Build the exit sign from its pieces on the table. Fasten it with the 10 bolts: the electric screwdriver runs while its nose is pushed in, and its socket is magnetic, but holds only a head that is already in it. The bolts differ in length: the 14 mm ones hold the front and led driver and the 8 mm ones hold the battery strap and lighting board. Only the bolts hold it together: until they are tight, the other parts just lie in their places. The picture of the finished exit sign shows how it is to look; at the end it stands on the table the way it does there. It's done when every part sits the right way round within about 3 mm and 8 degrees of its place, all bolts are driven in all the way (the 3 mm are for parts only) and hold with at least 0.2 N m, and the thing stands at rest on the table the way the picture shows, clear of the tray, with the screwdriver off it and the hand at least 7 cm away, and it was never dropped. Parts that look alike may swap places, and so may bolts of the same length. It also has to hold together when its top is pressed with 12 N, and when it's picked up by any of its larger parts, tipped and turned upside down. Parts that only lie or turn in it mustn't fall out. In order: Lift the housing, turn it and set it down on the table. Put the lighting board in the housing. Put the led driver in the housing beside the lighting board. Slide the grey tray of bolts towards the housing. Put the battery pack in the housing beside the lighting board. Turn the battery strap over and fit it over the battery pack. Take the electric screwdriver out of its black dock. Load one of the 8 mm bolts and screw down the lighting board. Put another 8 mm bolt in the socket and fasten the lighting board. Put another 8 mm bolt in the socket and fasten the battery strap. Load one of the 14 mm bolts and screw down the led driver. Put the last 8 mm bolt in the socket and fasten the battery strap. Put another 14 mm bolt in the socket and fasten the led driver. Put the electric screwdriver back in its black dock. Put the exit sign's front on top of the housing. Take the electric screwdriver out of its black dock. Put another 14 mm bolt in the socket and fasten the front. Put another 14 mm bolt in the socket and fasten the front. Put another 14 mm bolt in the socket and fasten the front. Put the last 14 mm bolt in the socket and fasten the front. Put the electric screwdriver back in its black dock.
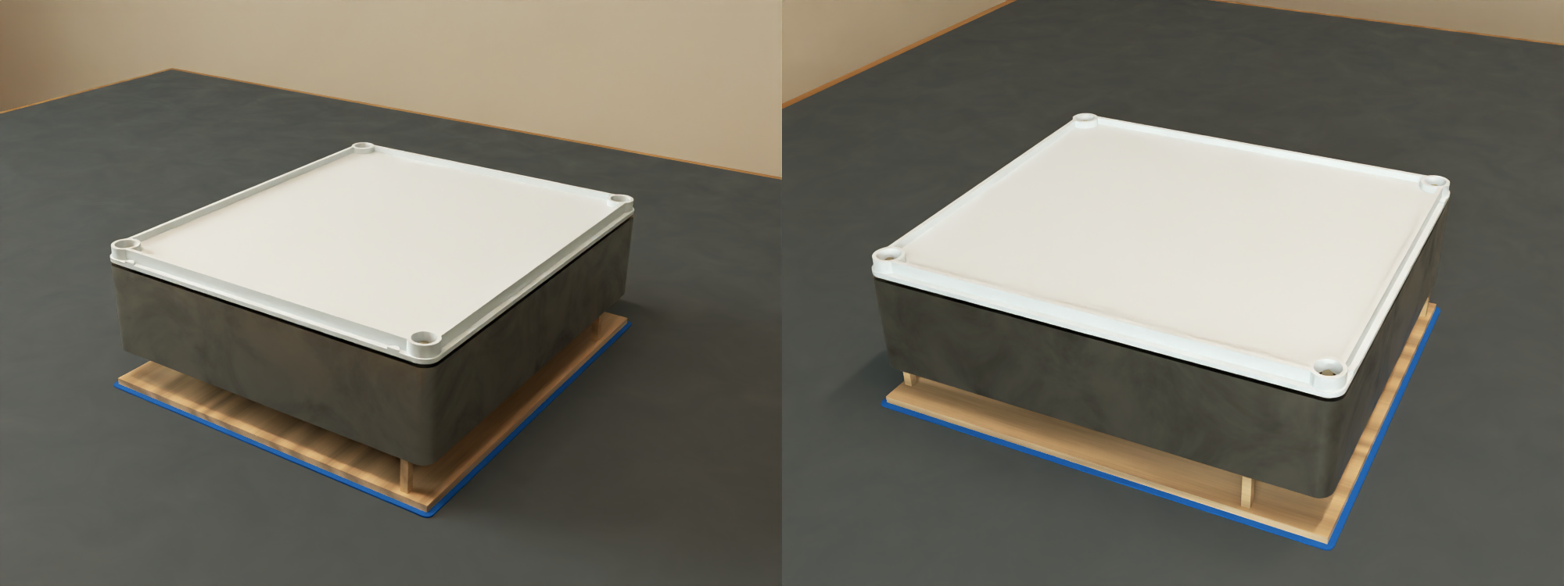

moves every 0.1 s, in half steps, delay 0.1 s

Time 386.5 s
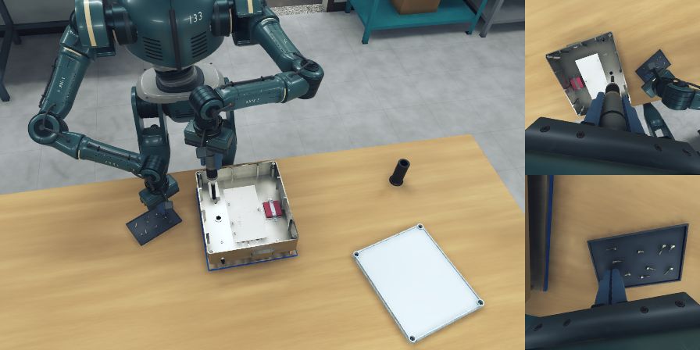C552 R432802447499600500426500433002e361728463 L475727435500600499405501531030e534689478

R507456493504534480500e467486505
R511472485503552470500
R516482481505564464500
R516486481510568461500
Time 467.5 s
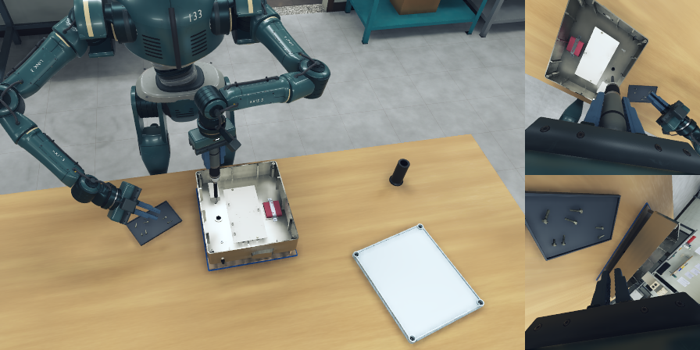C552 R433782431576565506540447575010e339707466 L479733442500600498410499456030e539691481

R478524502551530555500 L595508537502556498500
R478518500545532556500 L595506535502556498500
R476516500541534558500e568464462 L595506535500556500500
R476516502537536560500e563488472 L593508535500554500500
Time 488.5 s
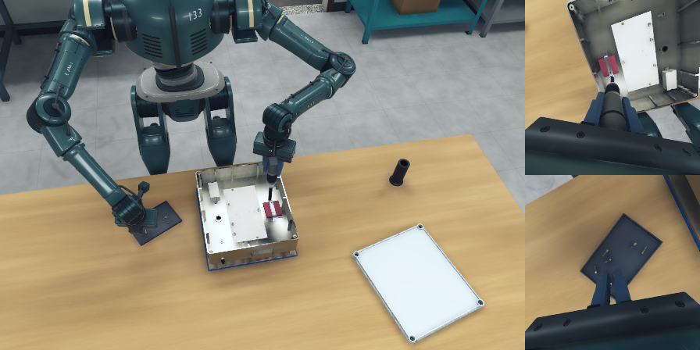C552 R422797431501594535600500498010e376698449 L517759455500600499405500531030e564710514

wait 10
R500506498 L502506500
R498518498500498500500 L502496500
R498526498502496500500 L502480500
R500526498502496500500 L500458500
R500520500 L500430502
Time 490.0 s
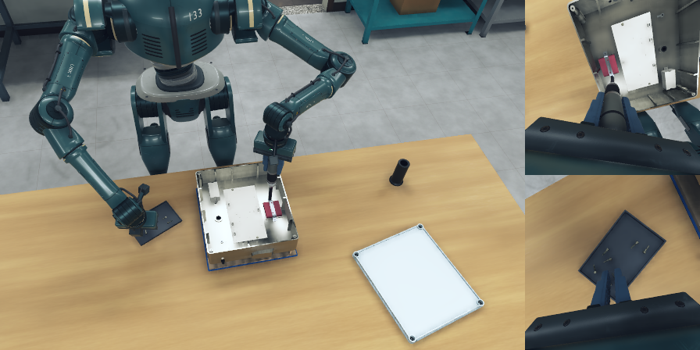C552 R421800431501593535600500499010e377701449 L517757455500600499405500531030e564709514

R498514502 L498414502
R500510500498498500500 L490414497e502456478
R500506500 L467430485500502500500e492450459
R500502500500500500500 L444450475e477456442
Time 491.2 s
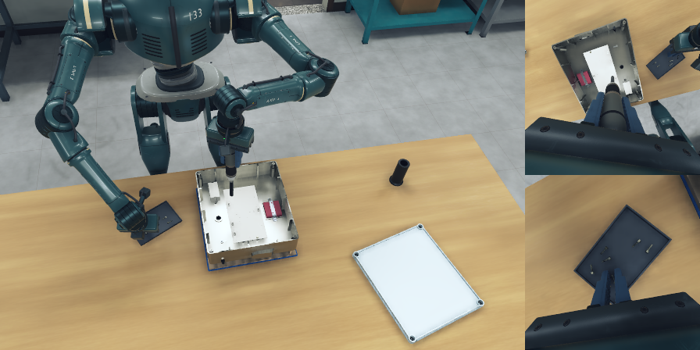C552 R422803431500593536600500501010e379703449 L485732440500600499405500532030e544693485

L456494476
L471494485
hold
hold
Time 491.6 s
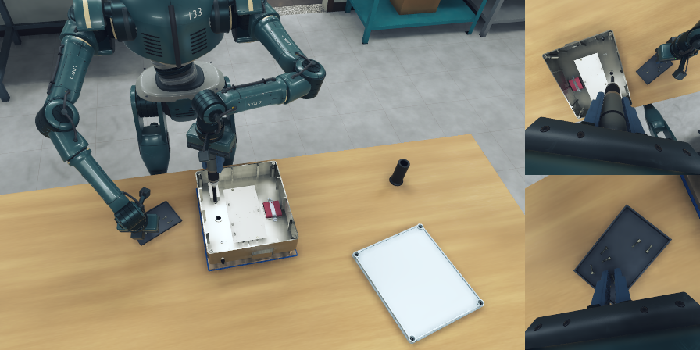C552 R422803431500593536600500501010e379703449 L475731435500600499405500532030e535690479

hold
hold
hold
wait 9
R500502500500500500491
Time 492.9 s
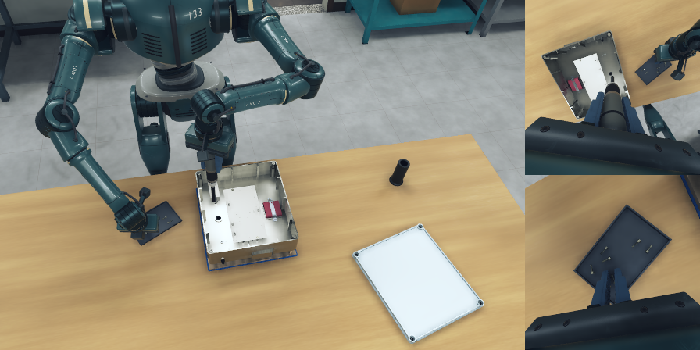C552 R422803431500593536600500501010e379703449 L475731435500600499405500532030e535690479

hold
hold
hold
hold
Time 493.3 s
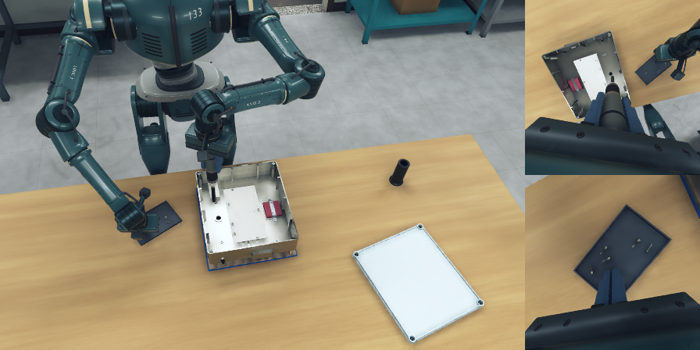C552 R422803431500593536600500501002e379703449 L475731435500600499405500532030e535690479

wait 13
R498492500
R500476500
R506458499497494492500
R512450499492484479500
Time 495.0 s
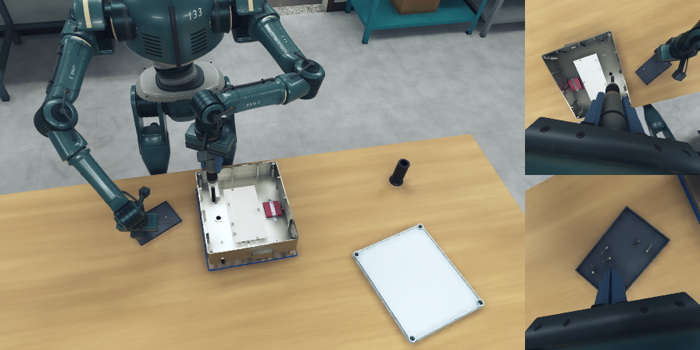C552 R421802431500593536600500501002e378702449 L475731435500600499405500532030e535690479

R518456500485474462500
R528468499481464446500
R532476499474456437500
R534476499466454437500
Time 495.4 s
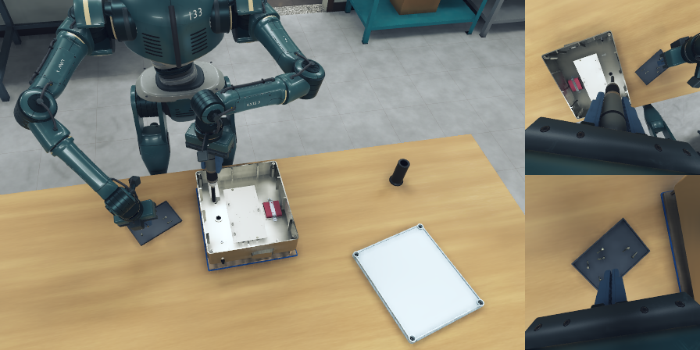C552 R425793431514595529597481516002e366696450 L475731435500600499405500532030e535690479

R534474499461456440500 L492498497500502500500
R534474497455460442500 L476498494500506500500
R532474497451462445500 L459498488498510500500
R530474497445464447500 L441498482498514500500
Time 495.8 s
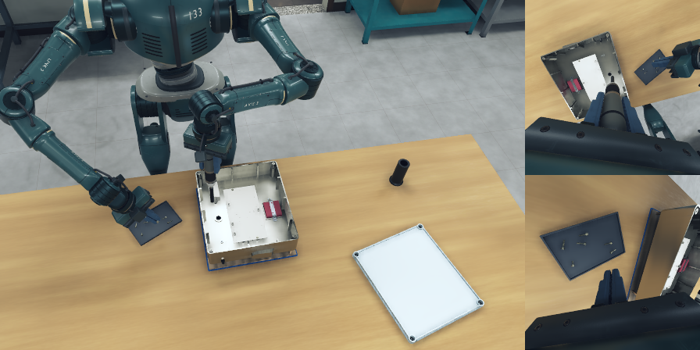C552 R432787431548586516570452553002e351701457 L474731434499600499405500533030e533689478

R530472497440466450500 L430496479500518500500
R528470497436470452500 L422494477500520500500
R528470497436476456500 L420494476500520500500e424484477
R524474498437482462500 L420496478498520500500
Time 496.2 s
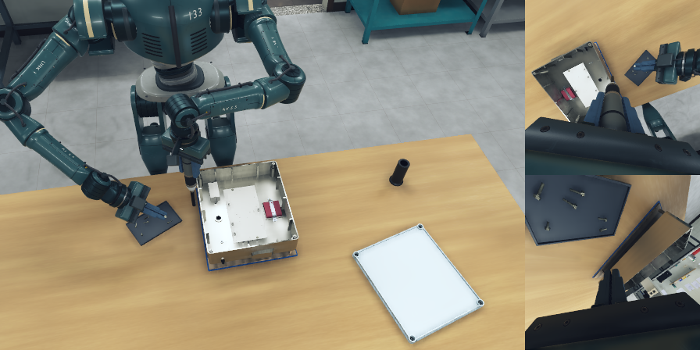C552 R439781430578563498530465589002e341712468 L458730430499600499411500545030e520688472

R518478498448486471500 L433502484498516500500
R512482497464490481500e504542541 L455514490498510502500
R510492499479494488500 L478520494500506502500
R506496501491498493500 L492512497
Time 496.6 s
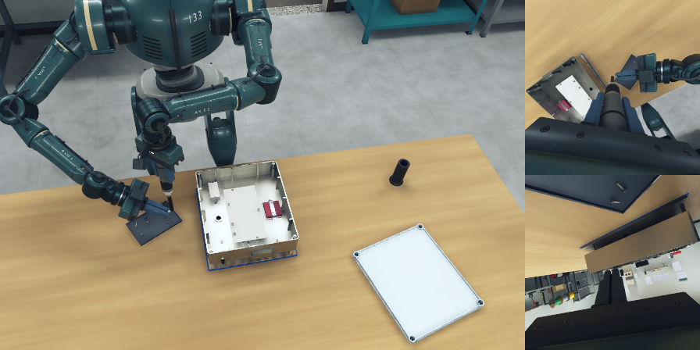C552 R442777429589543488517494598002e338725478 L445731426500600498416501554030e506687470

R502502502
hold
hold
hold
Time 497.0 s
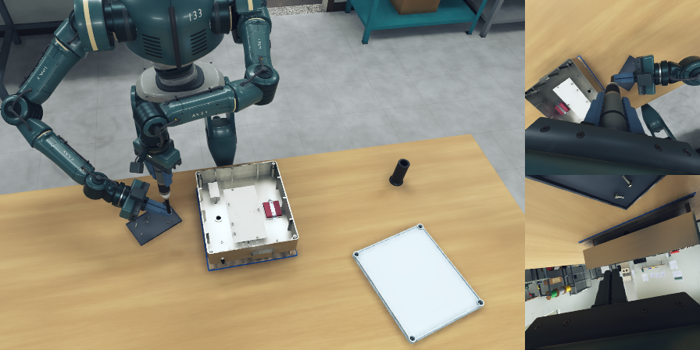C552 R443776429591538487515499599002e339727480 L443733426499600498417500556030e505687470

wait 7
L500498502
L501500506
L501500512
L501502512
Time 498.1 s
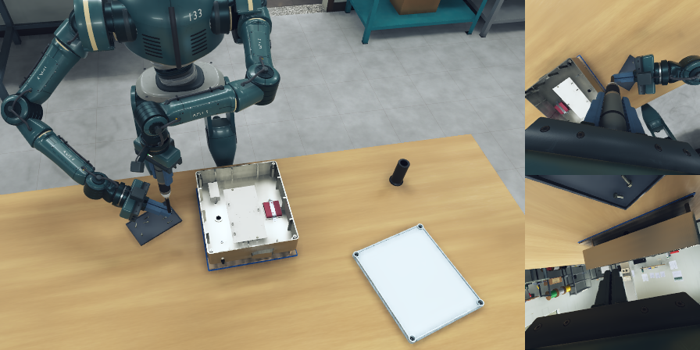C552 R443776429591538487515499599002e339727480 L443733427499600498417500556030e506687470

L501504510
R500498500
hold
hold
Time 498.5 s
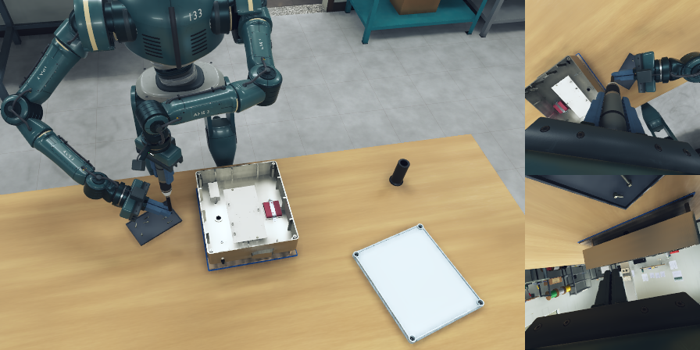C552 R443776429591538487515499599002e339727480 L444734428499600498417500556030e507688470

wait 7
L500502500
L500504500500496500500
L500504500500468500500
L500502500500432498500
R500498500 L500502500500410498500
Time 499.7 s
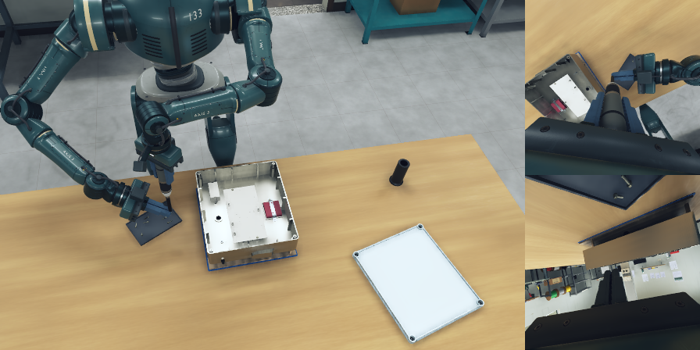C552 R443776429591539487515499599002e339727480 L444735428499600499412500548030e507689470

L500500500500406500500
L500500500500406500500
L500500502500406500500e500502500
L498498502500404500500
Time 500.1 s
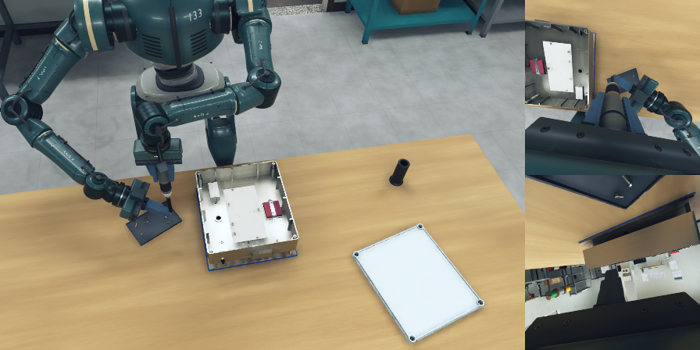C552 R443776429591538487515499599000e339727480 L444735428500600498400500492030e506691470

L498496500502404502500
L498498500502406502500
L500500500500408502500
L500498502500436500500
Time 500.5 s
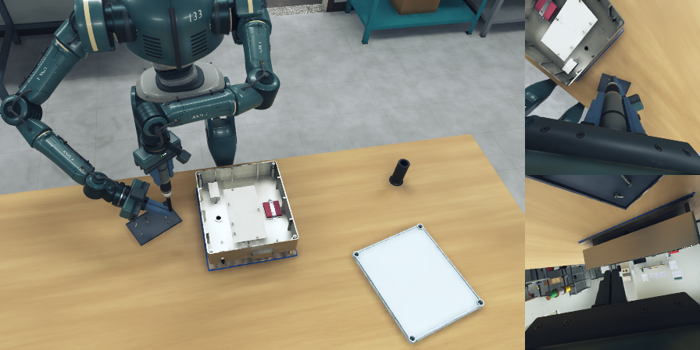C552 R443776429591538487515499599001e338727480 L444735428501600499429500429030e506692470

L500498500500472500500
hold
hold
hold
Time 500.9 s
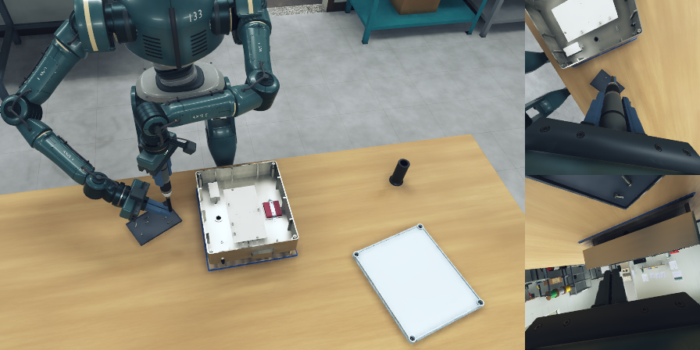C552 R443776429591538487515499599002e338727480 L444735428501600499460499408030e506693470

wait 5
L500500500
L500500500500514500500e504494500
L500500502500550500500
L500500502500582500500
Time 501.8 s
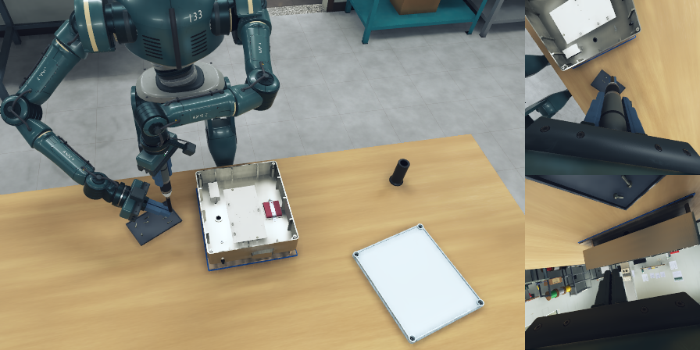C552 R443776429591539487515499599002e338727480 L444735428501600499452500412030e506692470

L500500502500594502500
L502500500500594502500e506492501
L502500502500594500500
L500500502500596500500
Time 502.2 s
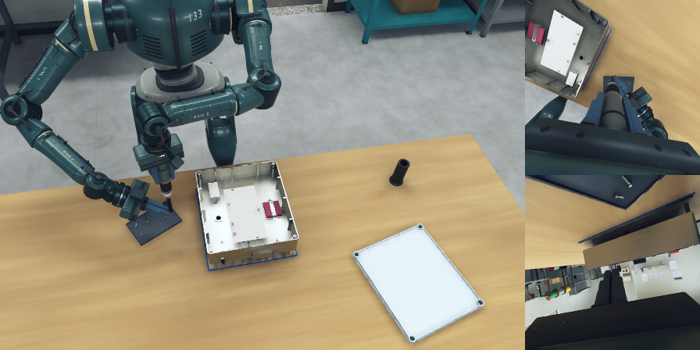C552 R443776429591538487515499599002e338727480 L444735428500600498411499453030e507691470

L500502502500596500500
L500498500502596500500
L500498500500594500500e500490500
Re498498498 L500498500500580500500
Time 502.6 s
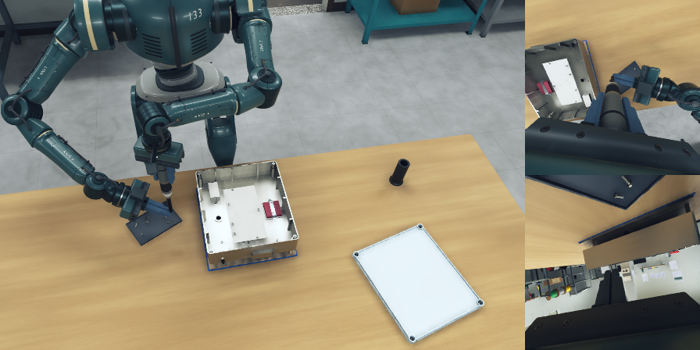C552 R443776429591538487515499599001e339727480 L444736428499600498405500530030e507690470

L500498502500546500500e500494498
hold
hold
hold
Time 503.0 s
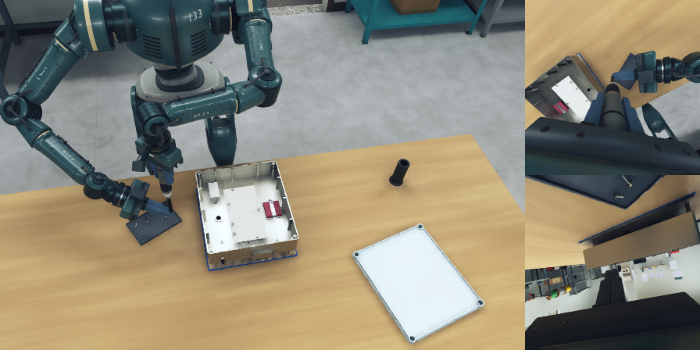C552 R443776429591538486515499599000e339727480 L444735428500600498417501556029e507689470

hold
hold
L498498500
hold
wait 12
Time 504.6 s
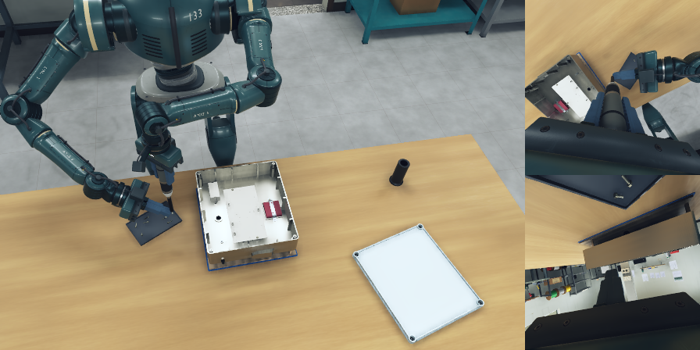C552 R443776429591538487515499599000e338727480 L444735429500600499417501555030e507689470

R502500500500500500514
R502500500500500500509
hold
hold
hold
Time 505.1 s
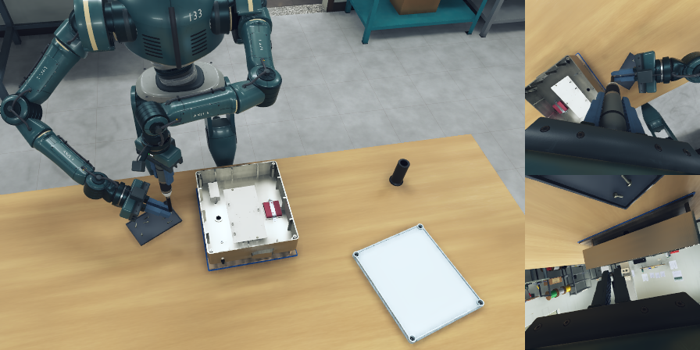C552 R443776429591538487515499599008e339727480 L443735428499600498417500556030e507689470

hold
R490498501 L504492502
R476492504 L508480505500498500500
R465494505509504509500 L523478516500494500500
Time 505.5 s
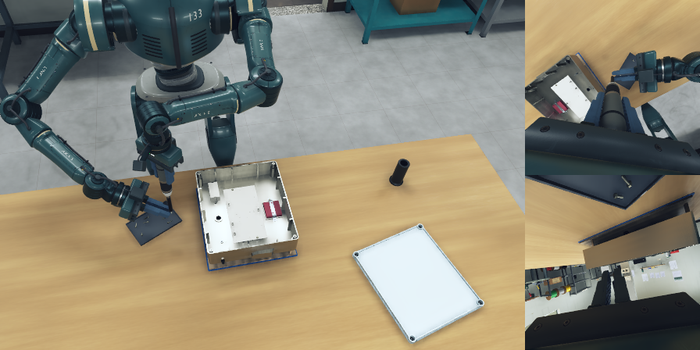C552 R443776429591538487515499599008e338727480 L444735429499600498417500556030e508689470

R463506505524514524500 L545490534500488498500
R466516501535520533500 L560504546500486500500
R472524497537524536500 L560508546502484500500
R474526498537526538500 L554506545502486500500
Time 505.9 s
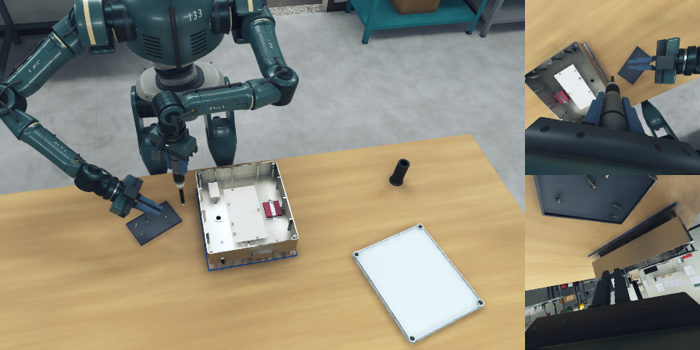C552 R435777430582556486526485595008e334715475 L454733436499600498412500548030e518690472

R476526500537528538500 L552506545502486498500e560504524
R472526499535530537500e543422444 L554506545500486500500
R472526499532532539500 L554508545500486500500
R468528499534538545500 L556516545502486500500
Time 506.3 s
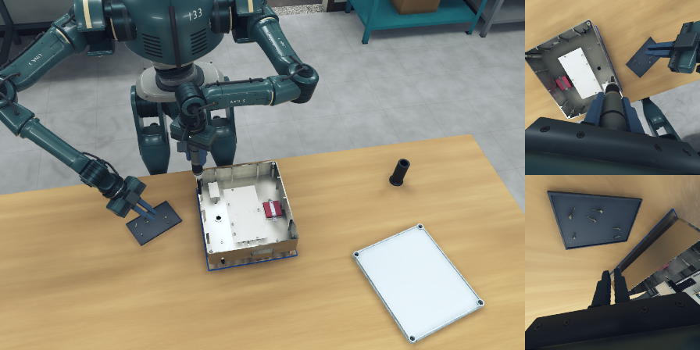C552 R431782430564576488547474584008e340697463 L464735444499600498408500540030e531692477

R464528499534544549500e551474467 L551524539502486498500
R464528499527550553500 L534538525
R466530499523550552500 L515548511500496500500
R466534499520548548500 L504552504
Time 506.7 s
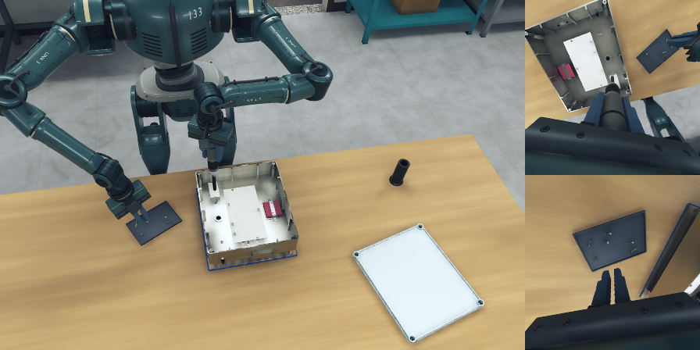C552 R423788429526596493581482555008e351690455 L474742452500600499405500531030e542695484

R472538501514540540500e550528483 L500546502
R482540502508526525500 L498536502
R492536501505512513500 L498524500e500508500
R498522500 L500510500
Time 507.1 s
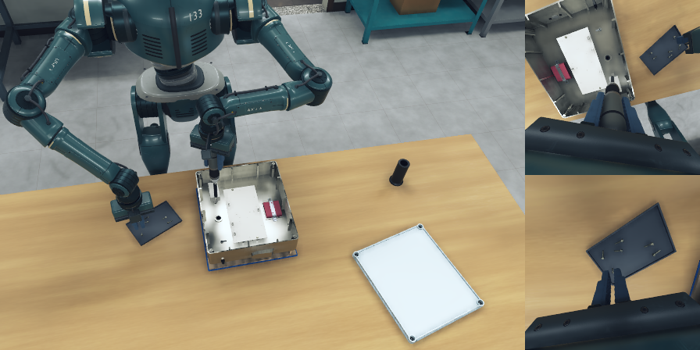C552 R418796429501600499595499532008e362694451 L474751453500600499405500531030e543701485

hold
hold
hold
hold
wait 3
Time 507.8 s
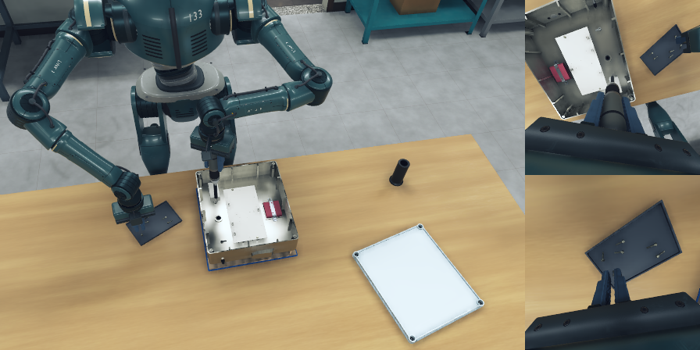C552 R418798429500600500595500531008e363696451 L474752453500600499405500531030e543701485

hold
hold
hold
hold
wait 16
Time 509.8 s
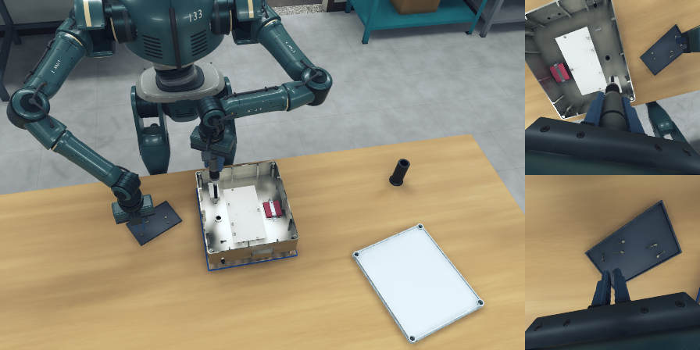C552 R418798429500600500595500531008e363696451 L474752453500600499405500531030e543701485

hold
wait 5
L498500498
L498504496
L498508496
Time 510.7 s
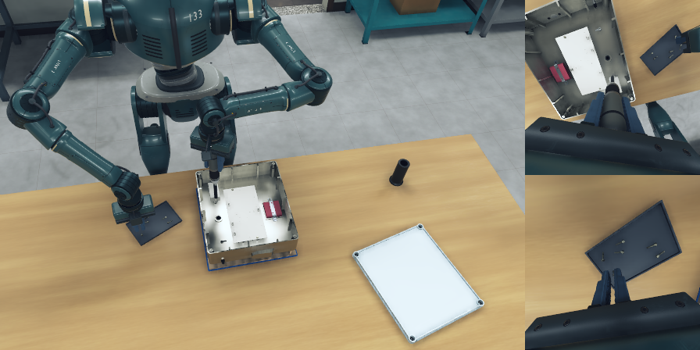C552 R418798429500600500595500532008e363696451 L474752452500600498405500531030e543701485

L498506498
L498504500
L500504500
L500504500
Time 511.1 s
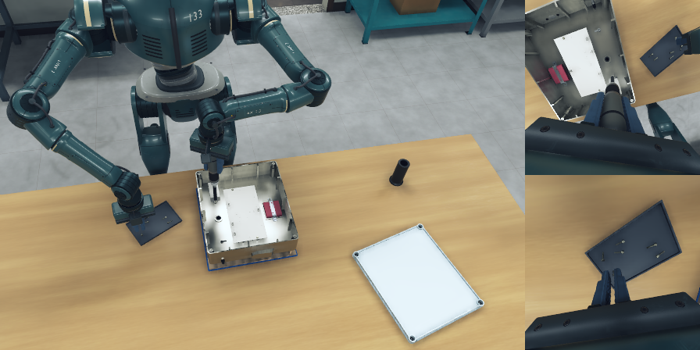C552 R418798429500600500595500531008e363696451 L474754452500600498405500531030e542702485

hold
hold
hold
hold
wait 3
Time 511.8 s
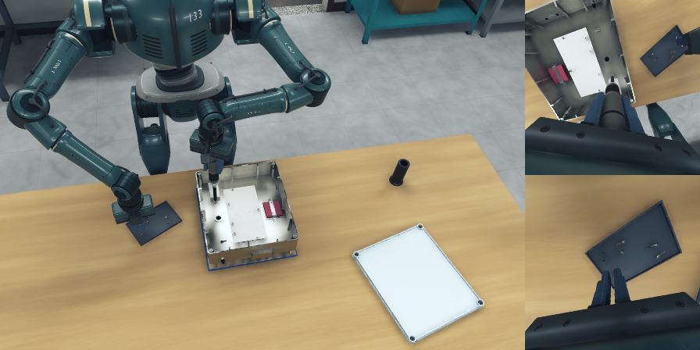C552 R418798429500600500595500532008e363696451 L474754452500600498405500531030e542702485

hold
hold
hold
L502502502
hold
L502502502
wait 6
